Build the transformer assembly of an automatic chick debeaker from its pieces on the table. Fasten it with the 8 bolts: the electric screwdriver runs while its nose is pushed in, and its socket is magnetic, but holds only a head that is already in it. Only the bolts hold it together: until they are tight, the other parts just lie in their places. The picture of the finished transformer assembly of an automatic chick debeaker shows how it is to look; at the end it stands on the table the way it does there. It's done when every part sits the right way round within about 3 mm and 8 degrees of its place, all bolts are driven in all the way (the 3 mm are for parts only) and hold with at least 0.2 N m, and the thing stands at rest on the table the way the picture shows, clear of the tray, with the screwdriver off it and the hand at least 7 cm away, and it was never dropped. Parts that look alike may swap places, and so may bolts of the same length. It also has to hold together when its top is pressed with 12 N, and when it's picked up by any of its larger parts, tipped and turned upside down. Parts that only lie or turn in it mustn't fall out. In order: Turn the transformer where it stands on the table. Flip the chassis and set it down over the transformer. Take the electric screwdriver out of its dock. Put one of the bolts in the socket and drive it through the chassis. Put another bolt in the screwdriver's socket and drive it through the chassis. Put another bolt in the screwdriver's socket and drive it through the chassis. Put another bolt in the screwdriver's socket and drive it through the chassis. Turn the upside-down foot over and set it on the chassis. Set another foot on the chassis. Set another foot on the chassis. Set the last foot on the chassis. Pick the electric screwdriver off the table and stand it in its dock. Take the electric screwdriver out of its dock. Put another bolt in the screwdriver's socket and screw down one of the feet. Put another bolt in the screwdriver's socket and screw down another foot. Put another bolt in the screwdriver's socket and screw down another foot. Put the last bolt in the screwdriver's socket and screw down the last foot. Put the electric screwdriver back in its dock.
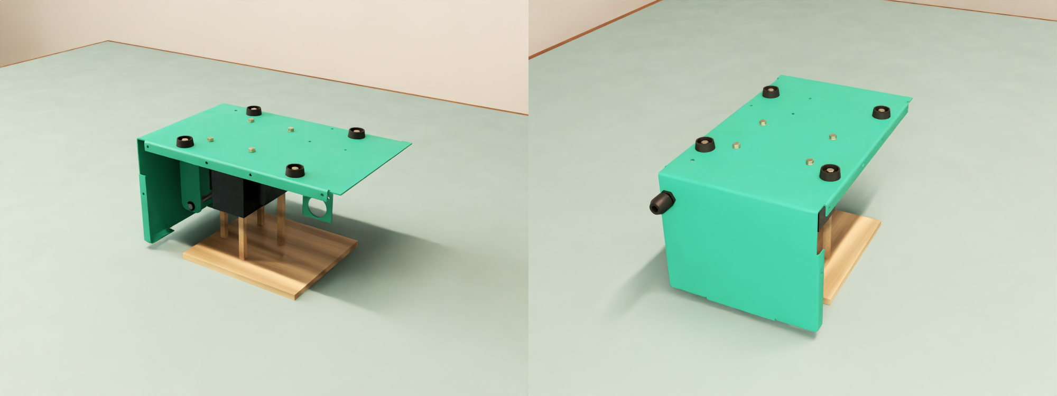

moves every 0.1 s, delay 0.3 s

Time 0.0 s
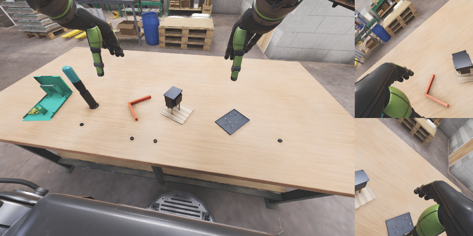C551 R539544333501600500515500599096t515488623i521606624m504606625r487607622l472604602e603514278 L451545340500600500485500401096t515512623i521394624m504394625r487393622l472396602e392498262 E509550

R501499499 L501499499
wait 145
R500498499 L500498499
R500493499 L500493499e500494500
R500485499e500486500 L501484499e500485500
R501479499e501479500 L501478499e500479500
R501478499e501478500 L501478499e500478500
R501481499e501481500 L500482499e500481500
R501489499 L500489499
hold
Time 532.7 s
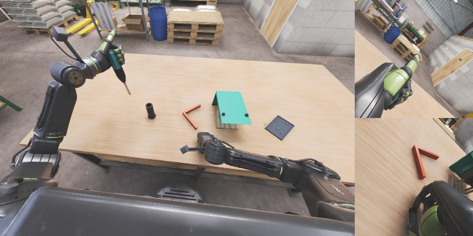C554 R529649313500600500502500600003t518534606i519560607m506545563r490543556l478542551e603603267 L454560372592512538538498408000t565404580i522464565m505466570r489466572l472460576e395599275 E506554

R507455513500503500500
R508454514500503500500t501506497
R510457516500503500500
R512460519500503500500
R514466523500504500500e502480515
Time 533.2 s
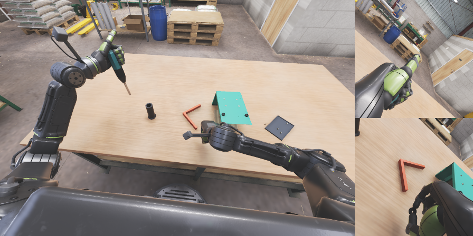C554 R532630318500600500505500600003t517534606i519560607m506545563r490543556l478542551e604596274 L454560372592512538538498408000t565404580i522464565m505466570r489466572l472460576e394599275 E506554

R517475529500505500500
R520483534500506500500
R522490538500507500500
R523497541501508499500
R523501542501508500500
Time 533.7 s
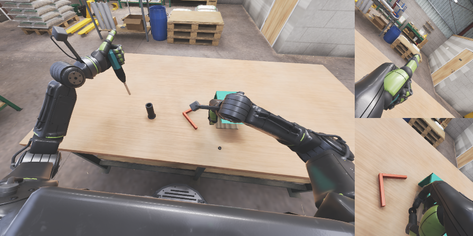C554 R538610330500600500512500599003t518534606i519560607m506545563r490543556l478542551e605586282 L454560372592512538538498408000t565404580i522464565m505466570r489466572l472460576e395599275 E506554

R522502541501507500500e496493507
R523503541501507500500
R522503539501507500500
R519502534501506500500
R514501526501505499500
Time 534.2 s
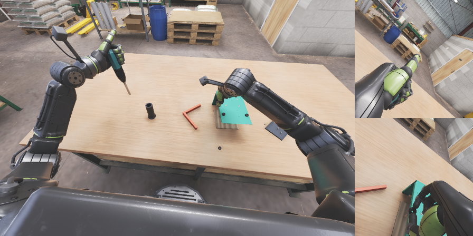C554 R550609353500600499526501597003t518534606i519560607m506545563r490543556l478542551e604582285 L454560372592512538538498408000t565404580i522464565m505466570r489466572l472460576e394599275 E506554

R510499517501504499500
R506499509
R504499503501501500500i501494497
hold
R501499498501500500500
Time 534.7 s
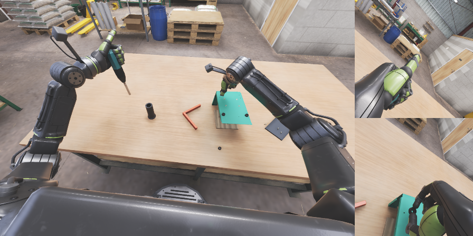C554 R559610369501600499535501593003t518534606i519560607m506545563r490543556l478542551e599580290 L454560372592512538538498408000t565404580i522464565m505466570r489466572l472460576e394599275 E506554

hold
hold
hold
hold
Rt501505498
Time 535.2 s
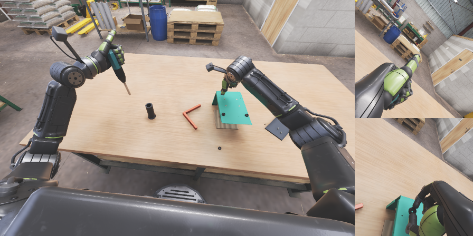C554 R560610371501600500536499593003t518534606i519560607m506545563r490543556l478542551e599580290 L454560372592512538538498408000t565404580i522464565m505466570r489466572l472460576e394599275 E506554

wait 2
R500501499
R500503499
R501507499
R501511499
R501514498
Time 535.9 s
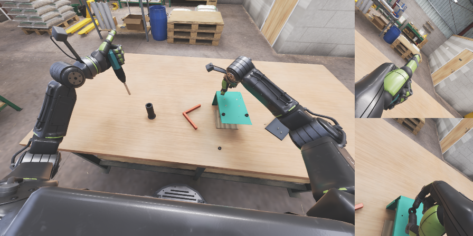C554 R560610371501600500536499593003t518534606i519560607m506545563r490543556l478542551e599580290 L454560372592512538538498408000t565404580i522464565m505466570r489466572l472460576e394599275 E506554

R500515498
R501513499
R501509499
R500505498
R500502498
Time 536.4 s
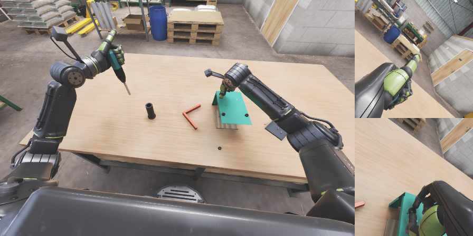C554 R559617370501600500536500593003t518534606i519560607m506545563r490543556l478542551e599583288 L454560372592512538538498408000t565404580i522464565m505466570r489466572l472460576e394599275 E506554

R500500499
hold
R501499499
hold
hold
